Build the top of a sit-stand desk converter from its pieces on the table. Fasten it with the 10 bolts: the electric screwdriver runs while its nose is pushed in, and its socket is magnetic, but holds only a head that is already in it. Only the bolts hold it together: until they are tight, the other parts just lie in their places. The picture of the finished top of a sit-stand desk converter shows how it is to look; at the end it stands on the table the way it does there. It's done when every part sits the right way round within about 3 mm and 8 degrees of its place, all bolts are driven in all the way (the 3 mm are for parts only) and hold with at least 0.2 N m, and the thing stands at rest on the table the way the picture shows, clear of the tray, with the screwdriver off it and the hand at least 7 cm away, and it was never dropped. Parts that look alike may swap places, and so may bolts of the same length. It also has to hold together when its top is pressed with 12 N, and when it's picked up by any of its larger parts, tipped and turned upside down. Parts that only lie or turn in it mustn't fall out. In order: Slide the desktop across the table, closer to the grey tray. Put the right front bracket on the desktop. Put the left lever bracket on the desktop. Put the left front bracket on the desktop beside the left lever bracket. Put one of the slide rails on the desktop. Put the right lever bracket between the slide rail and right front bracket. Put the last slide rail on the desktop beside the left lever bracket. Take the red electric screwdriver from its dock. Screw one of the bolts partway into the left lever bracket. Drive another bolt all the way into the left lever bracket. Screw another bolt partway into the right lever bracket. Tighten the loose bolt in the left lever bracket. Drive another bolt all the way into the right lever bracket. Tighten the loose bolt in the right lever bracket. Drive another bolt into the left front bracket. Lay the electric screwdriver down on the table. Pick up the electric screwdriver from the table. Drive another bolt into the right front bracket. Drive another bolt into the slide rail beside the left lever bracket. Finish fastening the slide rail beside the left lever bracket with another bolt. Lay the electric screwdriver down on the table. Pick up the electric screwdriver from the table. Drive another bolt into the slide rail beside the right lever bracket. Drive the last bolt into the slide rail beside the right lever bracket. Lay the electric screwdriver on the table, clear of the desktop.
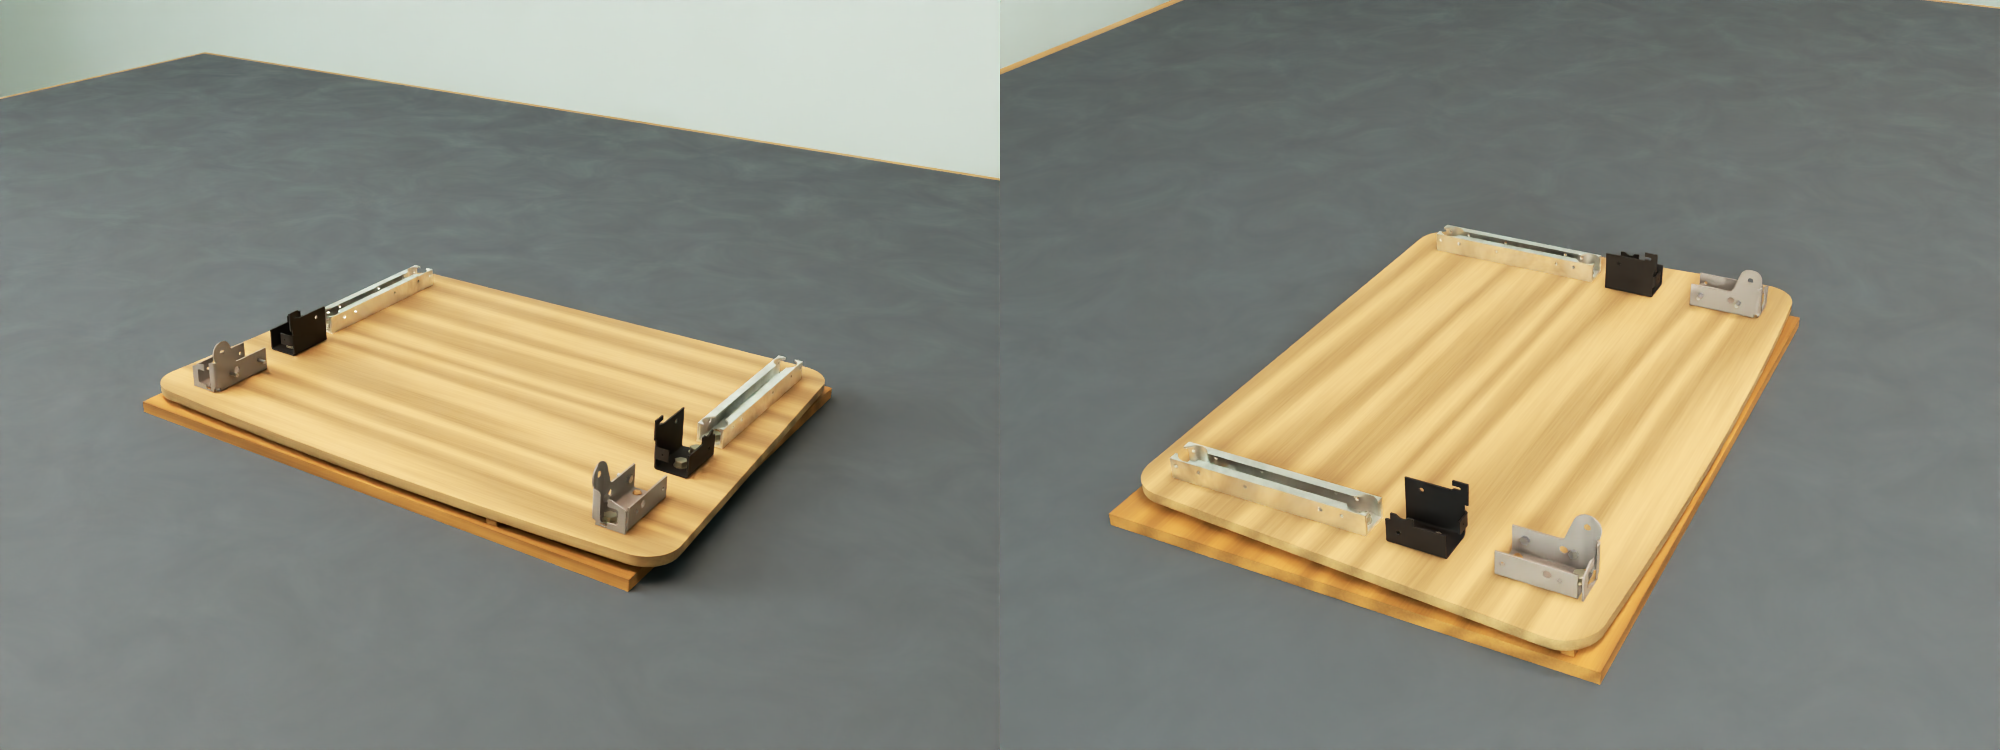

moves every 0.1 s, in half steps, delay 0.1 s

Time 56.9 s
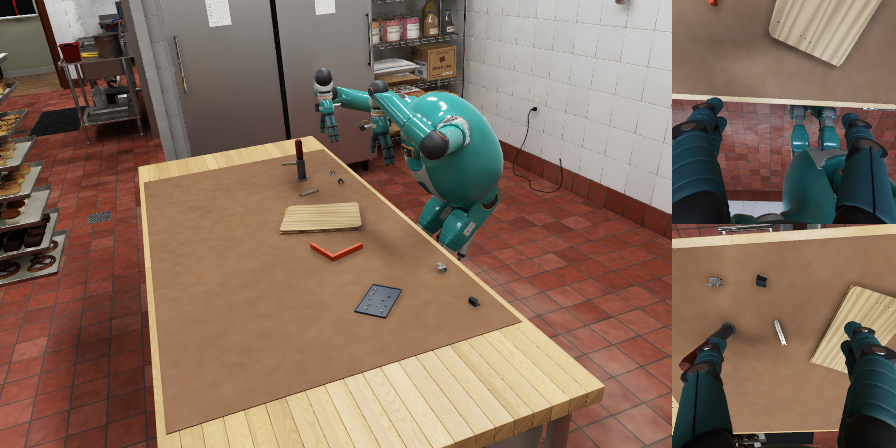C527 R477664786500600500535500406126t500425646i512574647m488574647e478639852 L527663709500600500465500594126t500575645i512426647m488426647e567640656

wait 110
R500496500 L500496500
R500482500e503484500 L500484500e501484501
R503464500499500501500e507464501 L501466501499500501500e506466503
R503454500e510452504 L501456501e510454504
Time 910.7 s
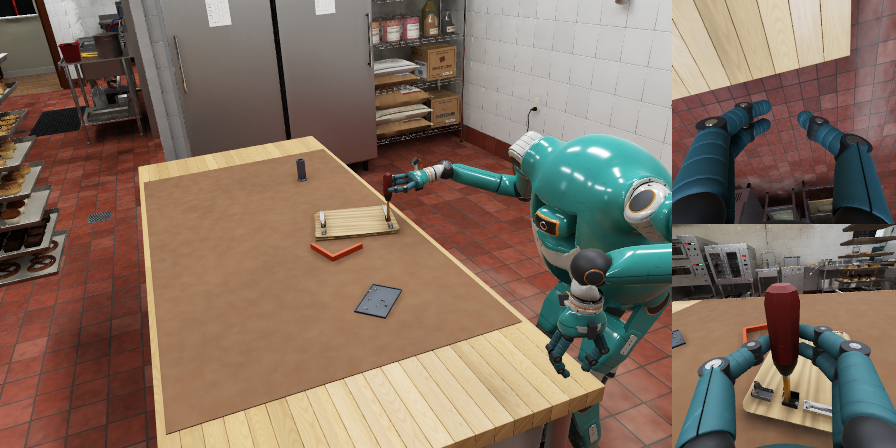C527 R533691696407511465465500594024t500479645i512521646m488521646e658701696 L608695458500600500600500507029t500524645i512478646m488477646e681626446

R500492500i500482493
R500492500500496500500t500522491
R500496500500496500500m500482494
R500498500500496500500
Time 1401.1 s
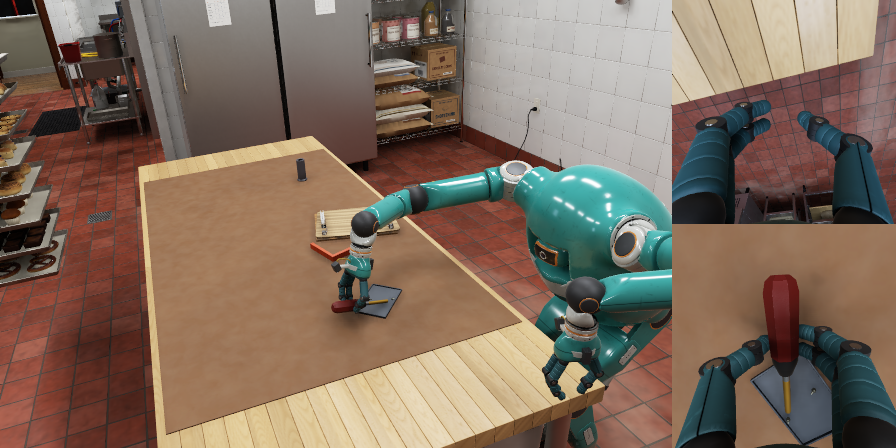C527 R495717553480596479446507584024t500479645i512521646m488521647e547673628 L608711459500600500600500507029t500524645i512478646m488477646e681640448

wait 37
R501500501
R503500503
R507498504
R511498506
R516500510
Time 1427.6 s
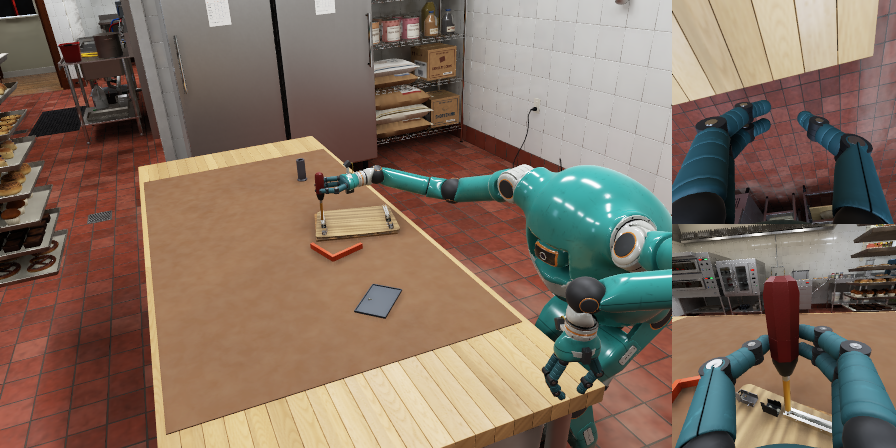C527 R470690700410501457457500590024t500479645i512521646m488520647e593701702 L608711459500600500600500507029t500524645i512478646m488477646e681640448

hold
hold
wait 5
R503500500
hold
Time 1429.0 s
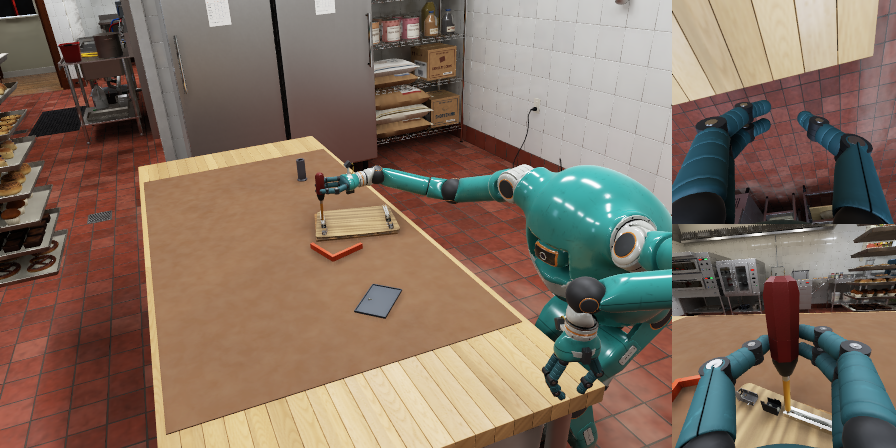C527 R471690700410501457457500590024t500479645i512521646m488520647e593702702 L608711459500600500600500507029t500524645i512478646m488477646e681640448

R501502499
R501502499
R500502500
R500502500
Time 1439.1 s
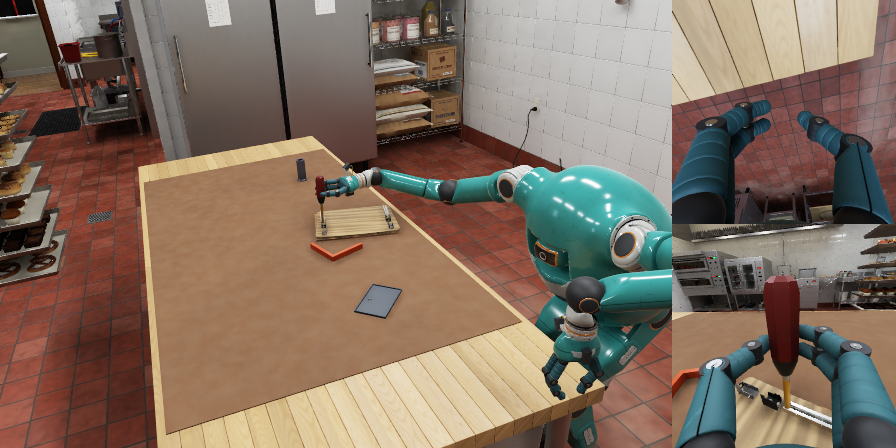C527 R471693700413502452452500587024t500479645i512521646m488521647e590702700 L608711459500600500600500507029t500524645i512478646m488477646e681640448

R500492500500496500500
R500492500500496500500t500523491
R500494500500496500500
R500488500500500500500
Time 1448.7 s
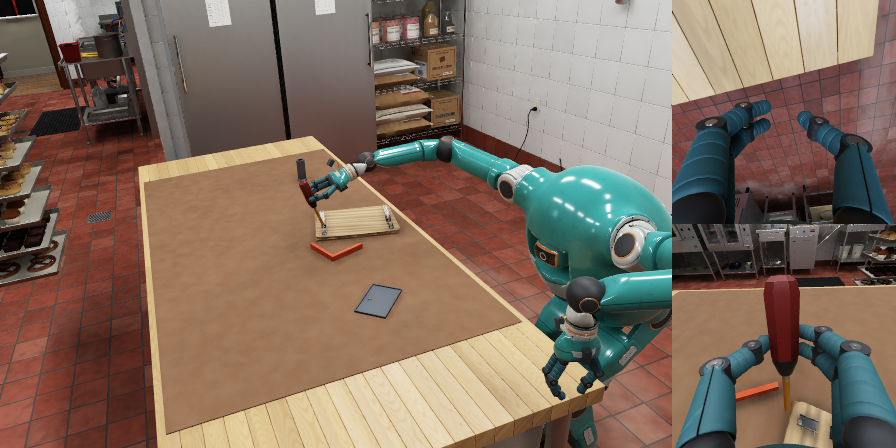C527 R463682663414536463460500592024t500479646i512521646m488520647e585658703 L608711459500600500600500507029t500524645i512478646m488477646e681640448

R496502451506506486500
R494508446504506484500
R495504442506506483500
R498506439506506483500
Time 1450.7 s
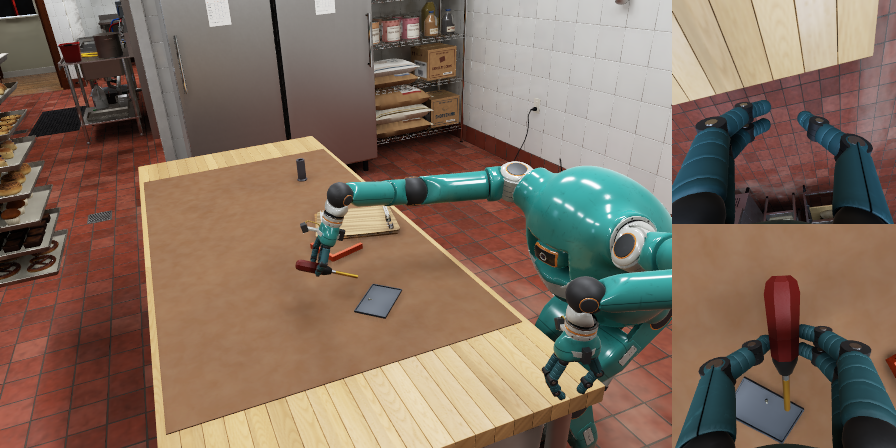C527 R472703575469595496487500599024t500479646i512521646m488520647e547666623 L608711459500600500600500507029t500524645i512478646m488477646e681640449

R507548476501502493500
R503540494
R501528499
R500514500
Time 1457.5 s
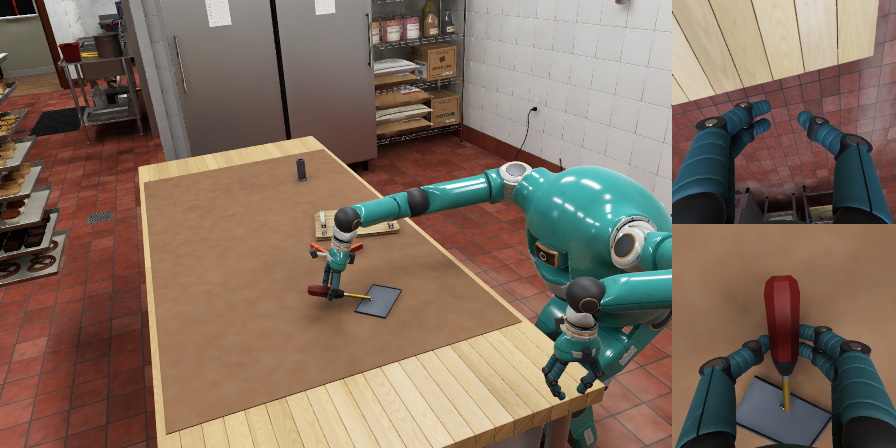C527 R479716571472596497488500599024t500479646i512521646m488520647e547674624 L608711459500600500600500507029t500524645i512478646m488477646e681640449

R494482477500488500500
R491488460499476501500
R490496451499466501500
R491496452499466501500
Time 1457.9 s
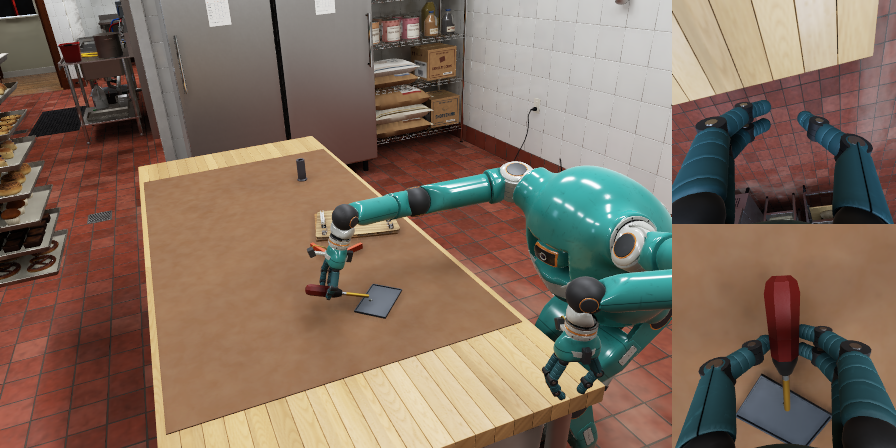C527 R477713564473596493475500597024t500479646i512521646m488520647e548671616 L608711459500600500600500507029t500524645i512478646m488477646e681640449

R493498459500472500500
R491498472500482500500
R493498484501490501500
R497498494
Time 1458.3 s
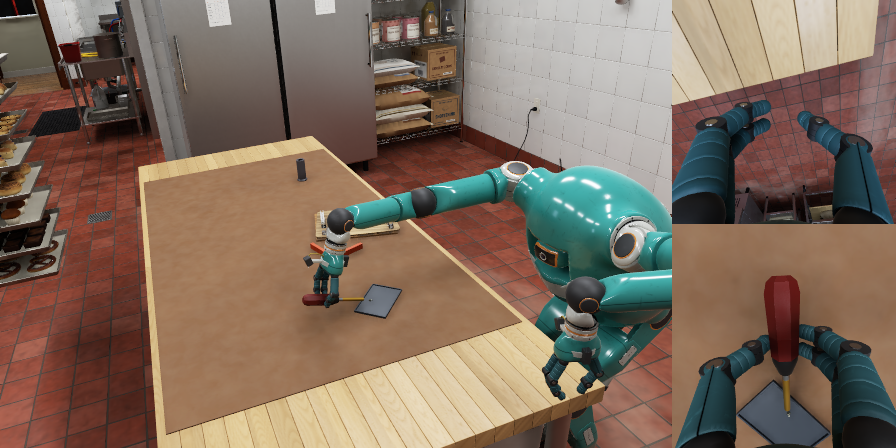C527 R475713556474596488458500591024t500479646i512521646m488520647e551667606 L608711459500600500600500507029t500524645i512478646m488477646e681640449

hold
hold
hold
hold
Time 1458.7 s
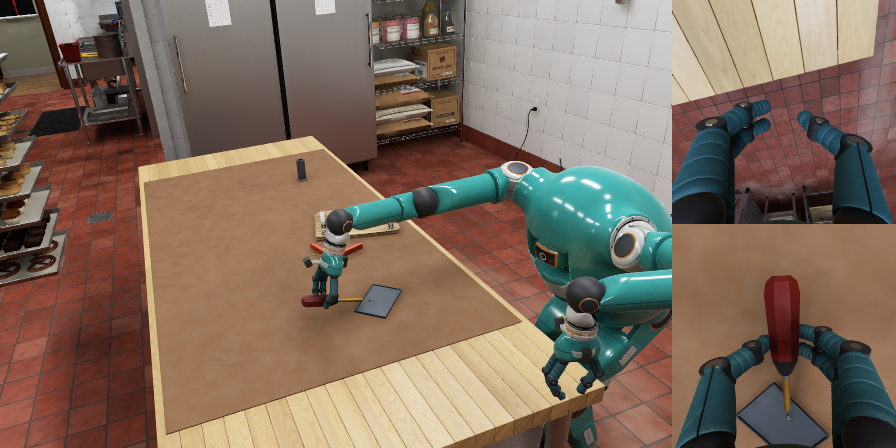C527 R475713556474596488457500590024t500479646i512521646m488520647e551667606 L608711459500600500600500507029t500524645i512478646m488477646e681640449

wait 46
R504500501
R510502504
R513504507t500524489
R514506508
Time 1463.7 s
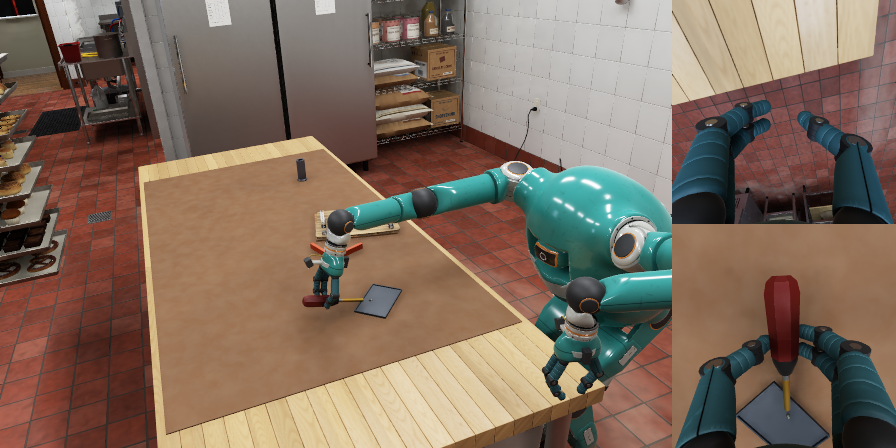C527 R476714557474596488457499590024t500479646i512521646m488520647e549669610 L608711459500600500600500507029t500524645i512478646m488477646e681640449

R517510508499500499500
R518510510
R518506510
R520502511
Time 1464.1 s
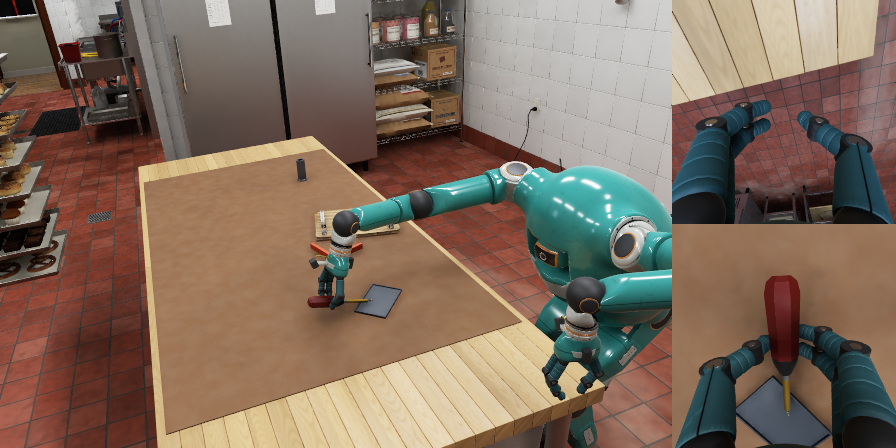C527 R480716559474596488457500590024t500479645i512521646m488520647e548674618 L608711459500600500600500507029t500524645i512478646m488477646e681640449

R521500513e496508535
R520498511
R518498510
R517500508
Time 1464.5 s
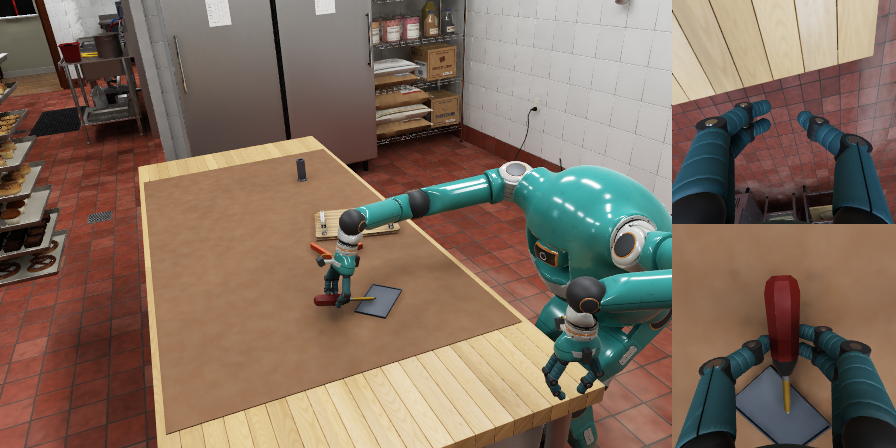C527 R484716561474596488457500590024t500479645i512521646m488520647e547676624 L608711459500600500600500507029t500524645i512478646m488477646e681640448

R510498507
R507500504
hold
hold
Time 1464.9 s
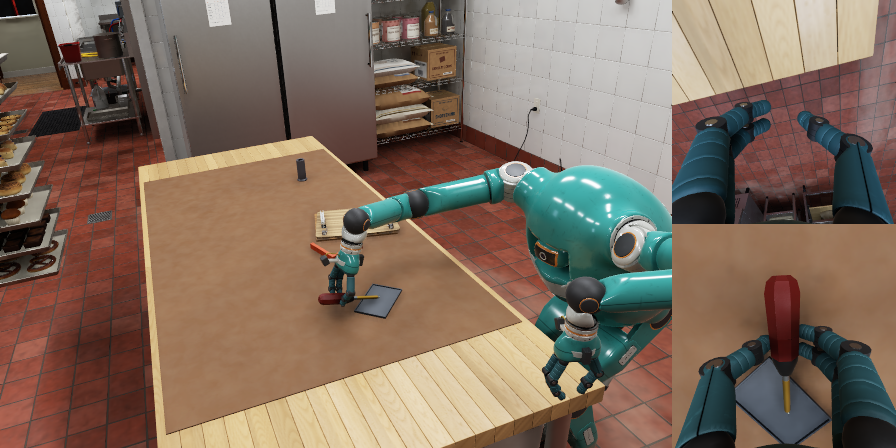C527 R487717562474596488457500590024t500479645i512521646m488520647e547677627 L608711459500600500600500507029t500524645i512478646m488477646e681640448

R499496499
R496496496
R496486496
R500478494500494500500
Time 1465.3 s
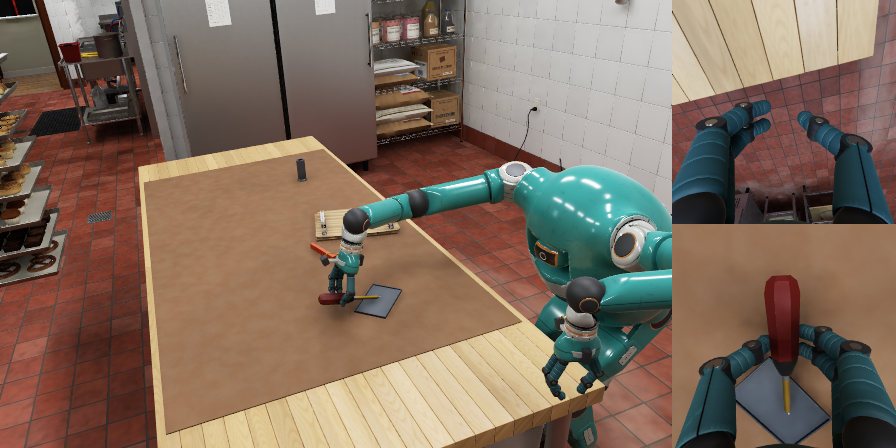C527 R486716562475596488457500590024t500479645i512521646m488520647e547676625 L608711459500600500600500507029t500524645i512478646m488477646e681640448

R510482479499474501500
R518490462499454501500
R521496456500450500500
R518496462500454500500
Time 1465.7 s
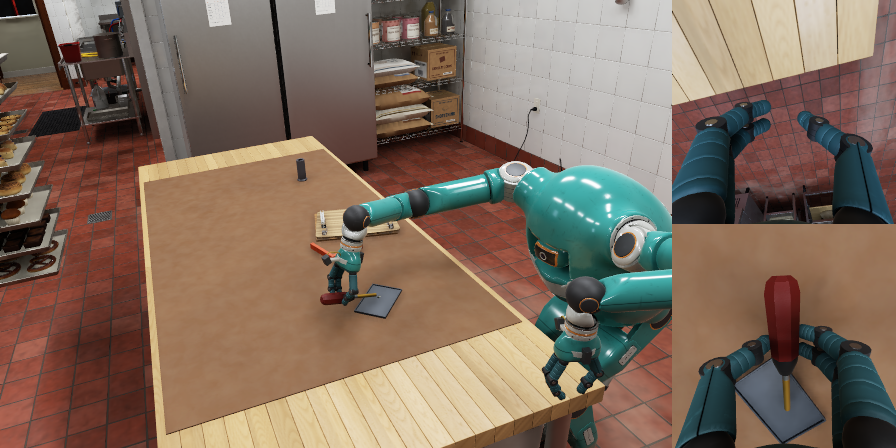C527 R488713556478596482437500578024t500479645i512521646m488520647e547675623 L608711459500600500600500507029t500524645i512478646m488477646e681640448

R511498472500466500500
R504500482500478500500
R503500492
hold
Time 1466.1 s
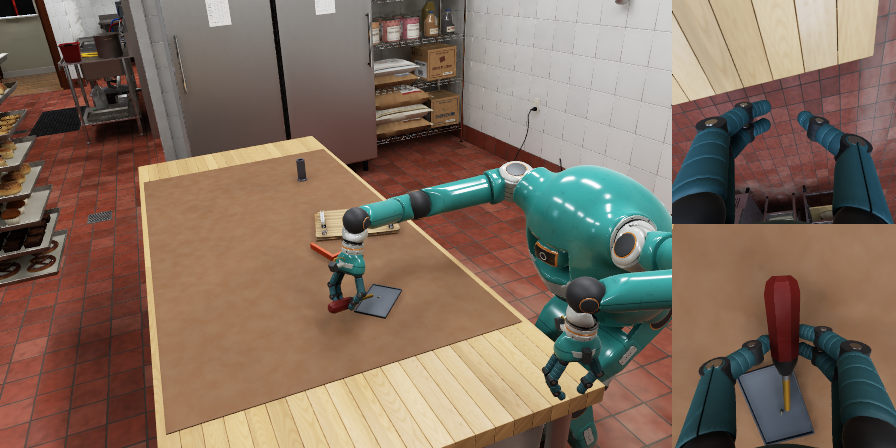C527 R491713550483596477421500562024t500479645i512521646m488520647e548675619 L608711459500600500600500507029t500524645i512478646m488477646e681640448

R500498500500500500500
R500498500
hold
hold
hold
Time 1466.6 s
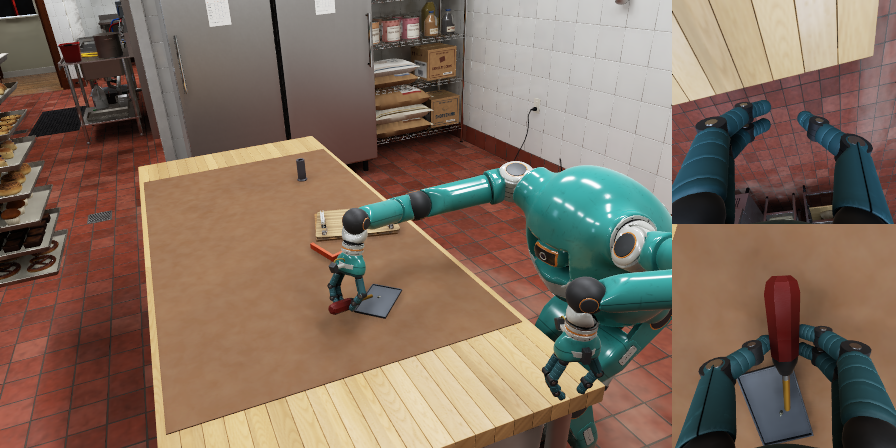C527 R491713550483596477421500562024t500479645i512521646m488520647e548675619 L608711459500600500600500507029t500524645i512478646m488477646e681640448

hold
hold
hold
hold
hold
hold
hold
hold
hold
hold
hold
hold
hold
hold
hold
hold
Ri500482493
hold
hold
hold
hold
Rt500523490
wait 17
R501498501500502500500
R500498503500510500500
R497498506500518500500
R494498509500524500500
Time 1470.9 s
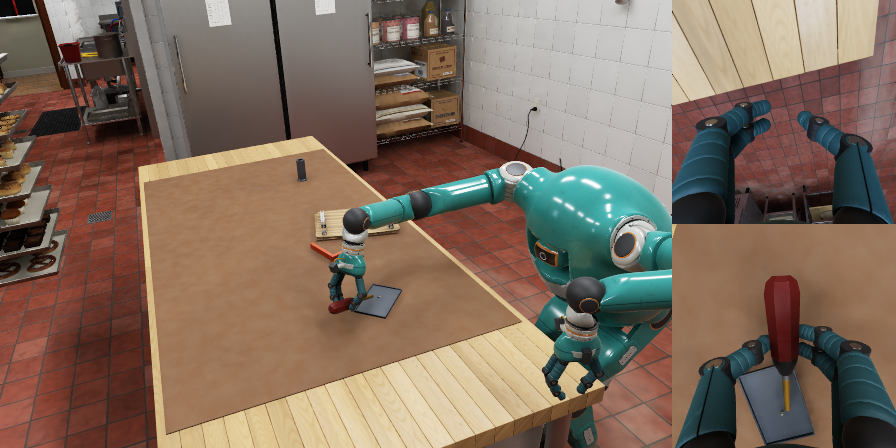C527 R490713551481596478425500566024t500479645i512521646m488520647e548675620 L608711459500600500600500507029t500524645i512478646m488477646e681640448

R494498509501524501500
R499498504501518501500
R500500500500510500500e500494503
R500500500
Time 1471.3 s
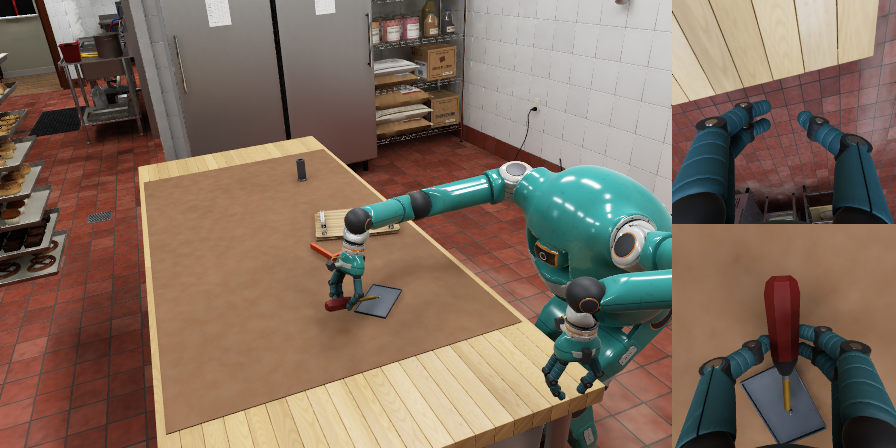C527 R490713552478596482435500576024t500479645i512521646m488520647e548675620 L608711459500600500600500507029t500524645i512478646m488477646e681640448

hold
Rm500482493
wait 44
R503498503
R506500503
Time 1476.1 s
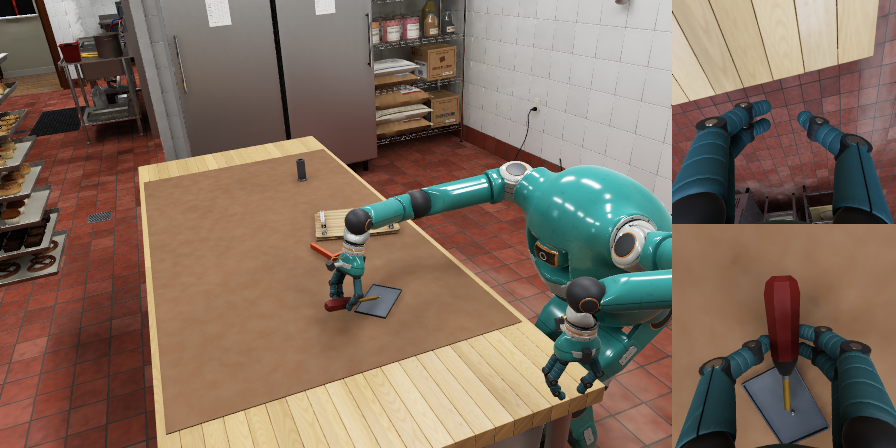C527 R490713552478596482436500577024t500479645i512521646m488520647e547674620 L608711459500600500600500507029t500524645i512478646m488477646e681640448

R510502507
R513504510
R514506511
R514508508
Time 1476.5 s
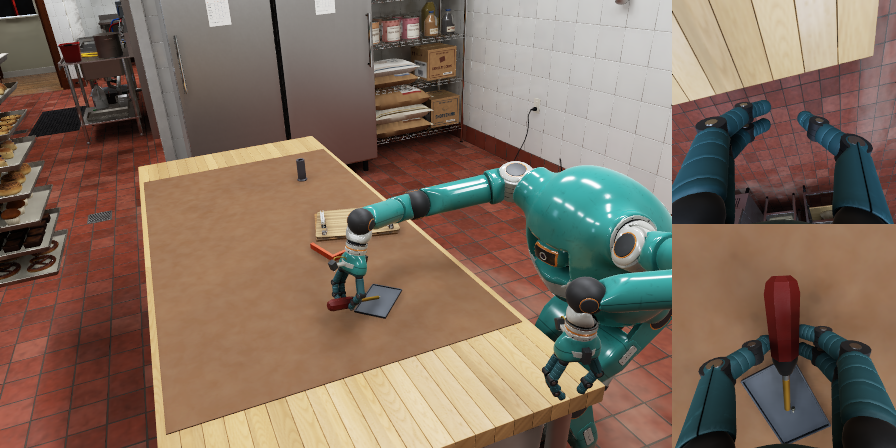C527 R492714554478596482436500577024t500479645i512521646m488520647e547676624 L608711459500600500600500507029t500524645i512478646m488477646e681640448

R507508510
R500506511
R496502510
R496500507
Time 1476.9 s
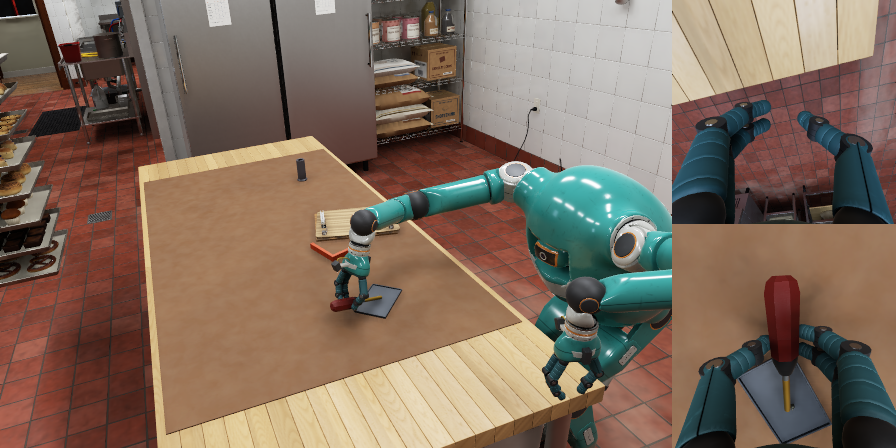C527 R493716556478596482436500577024t500479645i512521646m488520647e547678627 L608711459500600500600500507029t500524645i512478646m488477646e681640448

hold
R500498503
R500496500
R503492497
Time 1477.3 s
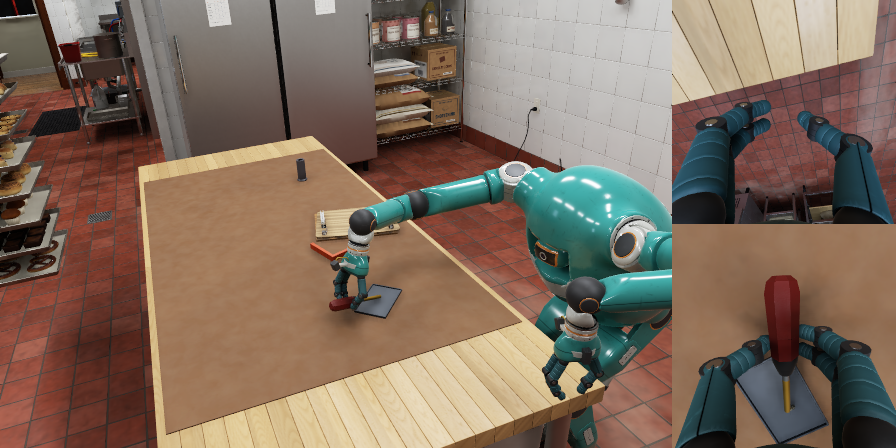C527 R492716557478596482436500577024t500479645i512521646m488520647e547678627 L608711459500600500600500507029t500524645i512478646m488477646e681640448

R499486499500502500500
R492480503500504500500
R477484511500514500500
R463492523500528500500
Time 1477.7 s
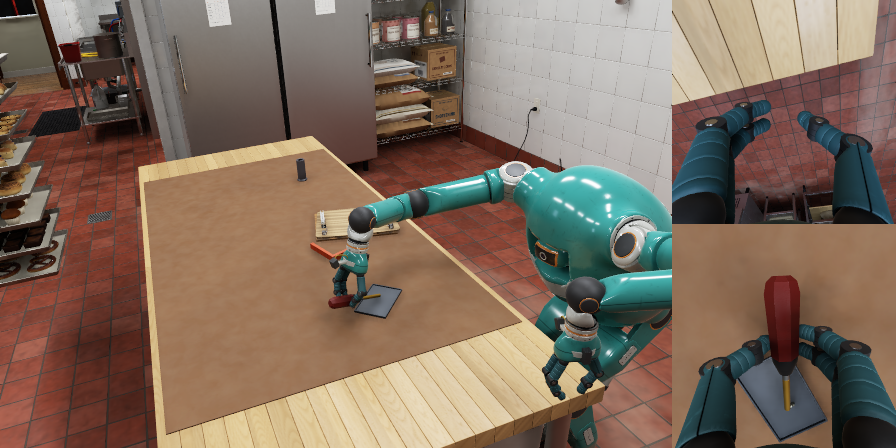C527 R491713557478596482438500578024t500479645i512521646m488520647e547676626 L608711459500600500600500507029t500524645i512478646m488477646e681640448

R459498527500534500500
R461498526501534501500
R468498519501526501500
R475500511500516500500
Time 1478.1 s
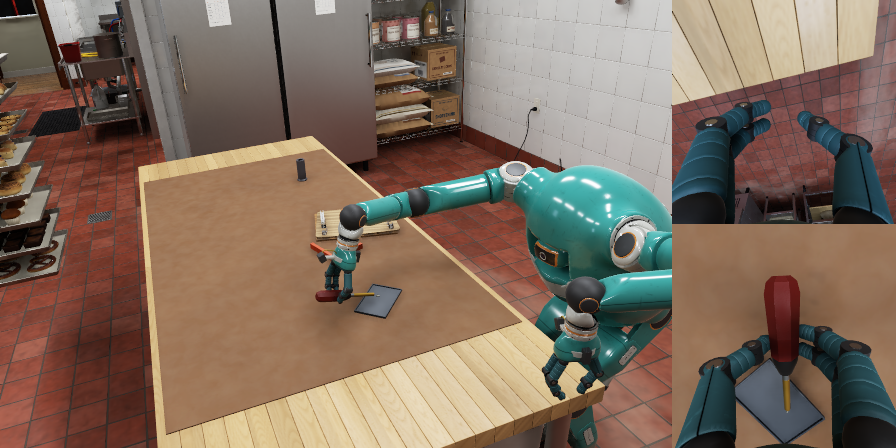C527 R482713563474596489459500591024t500479645i512521646m488520647e547674622 L608711459500600500600500507029t500524645i512478646m488477646e681640448

R484500507500508500500
R494498503
hold
hold
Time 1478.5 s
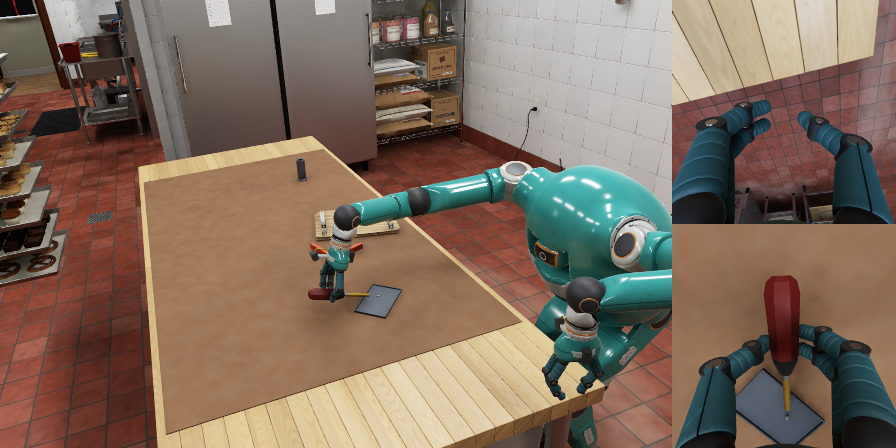C527 R479713564473596490464500593024t500479645i512521646m488520647e547673621 L608711459500600500600500507029t500524645i512478646m488477646e681640448

hold
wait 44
R504500501
R511502503
R516504504
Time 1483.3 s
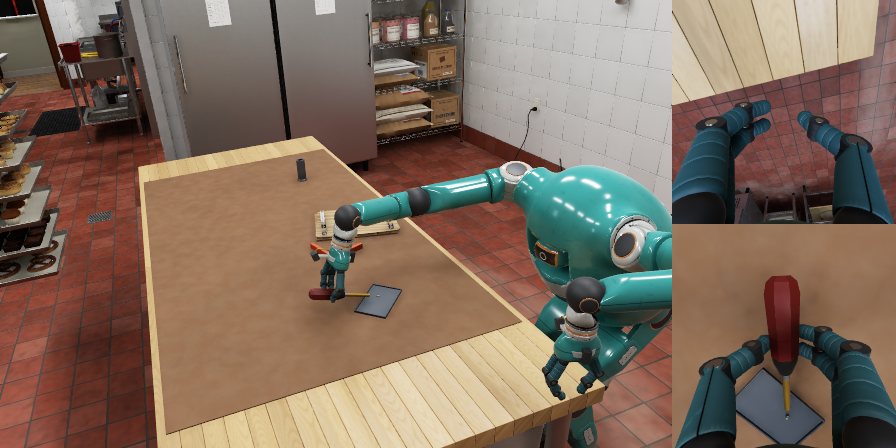C527 R481714564473596490464500593024t500479645i512521646m488520647e547674622 L608711459500600500600500507029t500524645i512478646m488477646e681640448

R518504507
R520508508
R520510508
R521508507
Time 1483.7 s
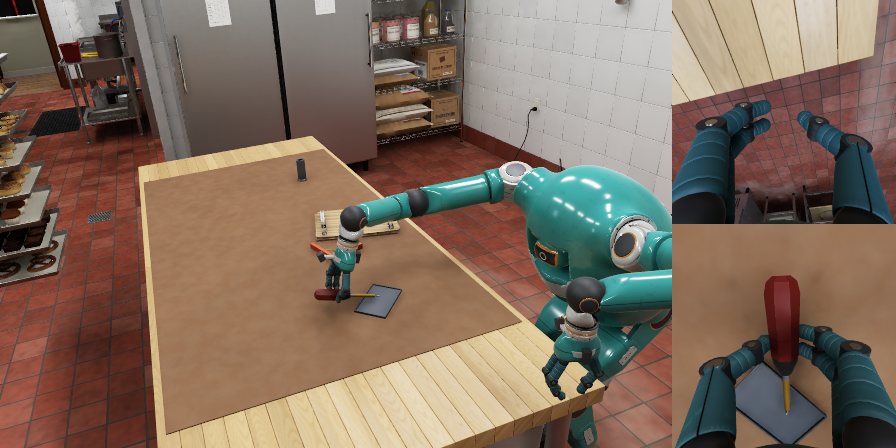C527 R485716566473596490464500593024t500479645i512521646m488520647e547677627 L608711459500600500600500507029t500524645i512478646m488477646e681640448

R523502508e499504524
R524498507
R524498507m500482494
R525500506
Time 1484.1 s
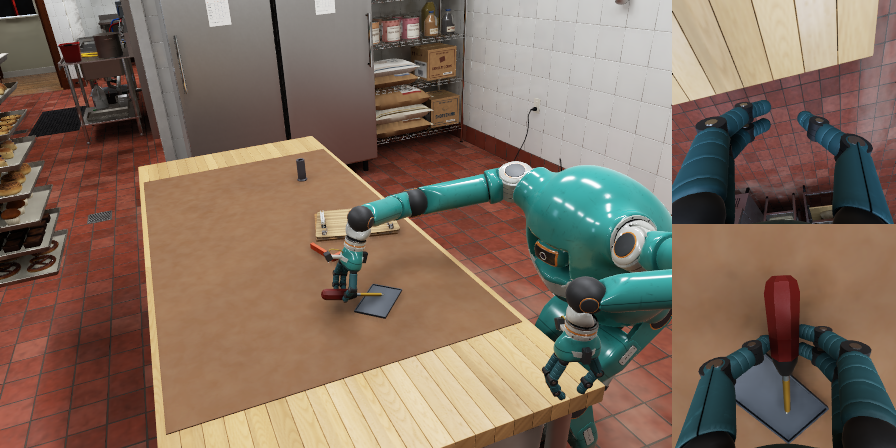C527 R490716567473596490463500593024t500479645i512521646m488520647e547678633 L608711459500600500600500507029t500524645i512478646m488477646e681640448

R525500508
R524498510
R524498507
R523500506
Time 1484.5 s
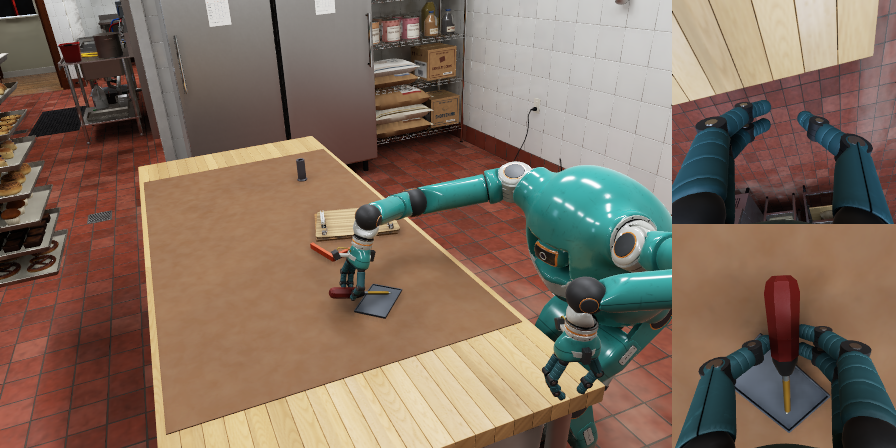C527 R495716569473596490463500593024t500479645i512521646m488521647e547680637 L608711459500600500600500507029t500524645i512478646m488477646e681640448

R520500506
R514498503
R510498501
R506498503
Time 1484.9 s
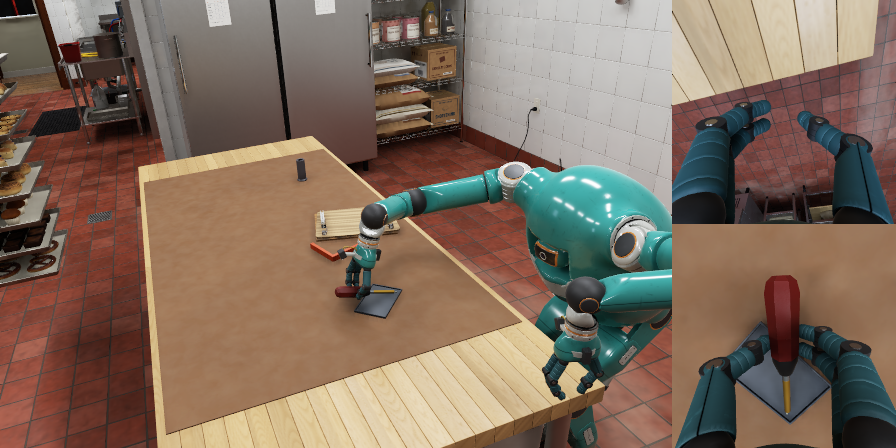C527 R499716570473596490463500593024t500479645i512521646m488521647e547681639 L608711459500600500600500507029t500524645i512478646m488477646e681640448

R501498501
R497498500
R493498499500502500500
R489498500500506500500
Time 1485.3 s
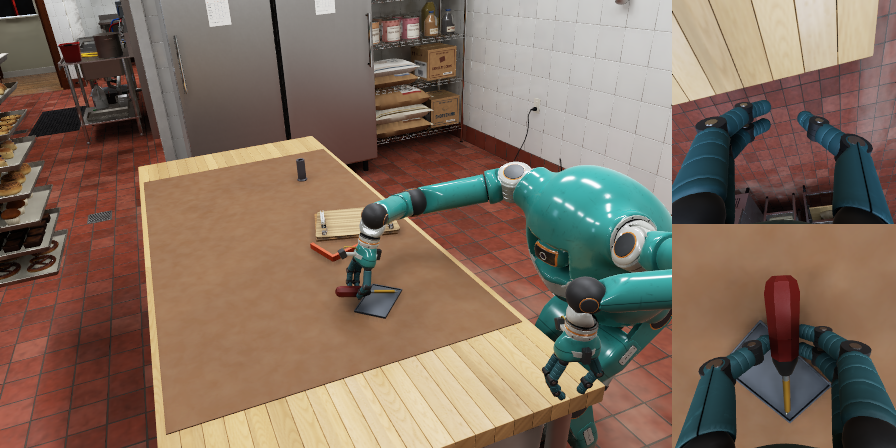C527 R498716570474596490464500593024t500479645i512521646m488521647e547681639 L608711459500600500600500507029t500524645i512478646m488477646e681640448

R484498504500508500500
R484498504500510500500
R486498503499510501500
R493498501
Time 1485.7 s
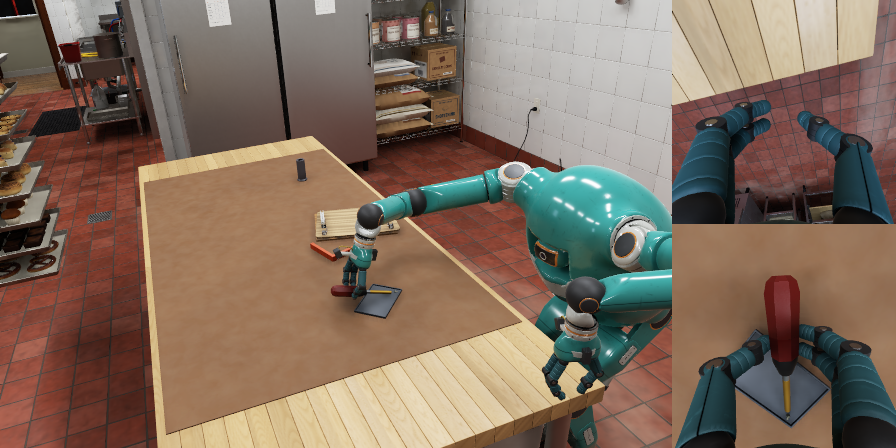C527 R495716571473596492471500596024t500479645i512521646m488521647e547681637 L608711459500600500600500507029t500524645i512478646m488477646e681640448

hold
hold
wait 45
R500498503i500481492
R504498507499502501500
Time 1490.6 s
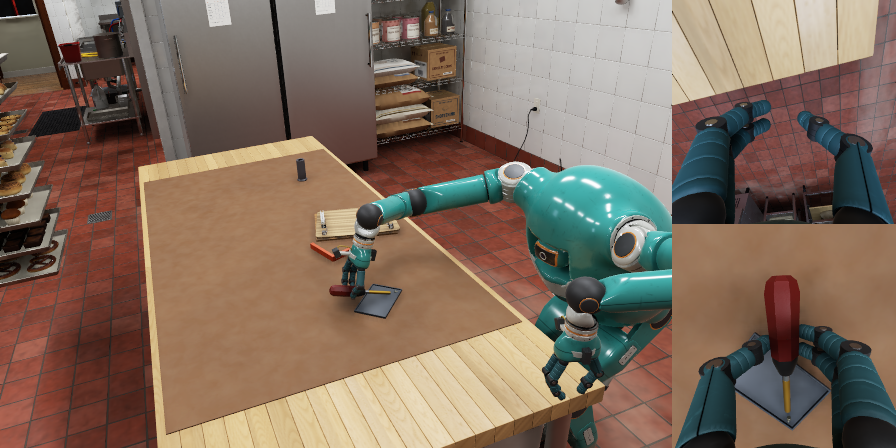C527 R494716571473596492471500596024t500479645i512521646m488520647e547681638 L608711459500600500600500507029t500524645i512478646m488477646e681640448

R510498510500504503500
R514498508500506503500
R517498508
R520498508e502498518
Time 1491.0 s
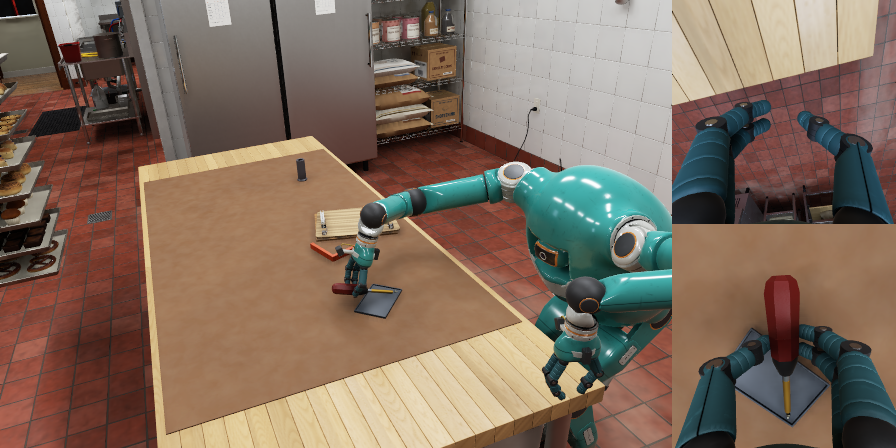C527 R497716573471595492474500597024t500479645i512521646m488520647e548682641 L608711459500600500600500507029t500524645i512478646m488477646e681640448

R518498501500494500500
R514498489500486500500
R510500482500480500500
R510498479500478500500
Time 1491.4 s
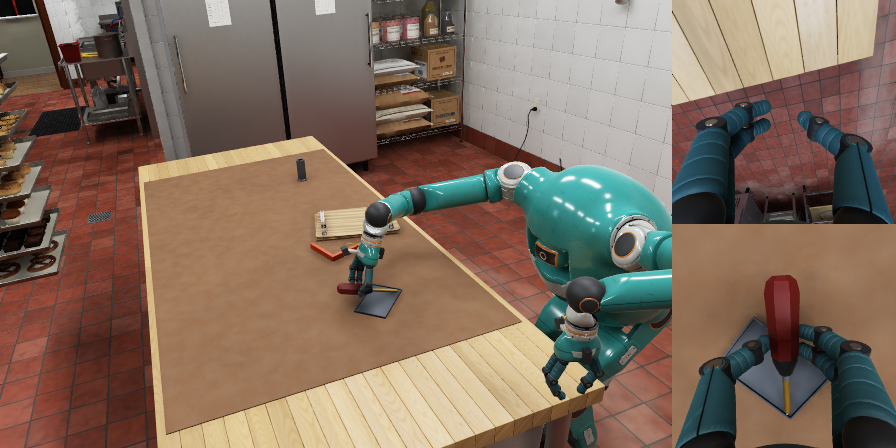C527 R500716571472595490466500594024t500479645i512521646m488520647e548682642 L608711459500600500600500507029t500524645i512478646m488477646e681640448

R511498480500478500500
R513498482500478500500
R511498483500480500500m500481493
R510498484500482500500
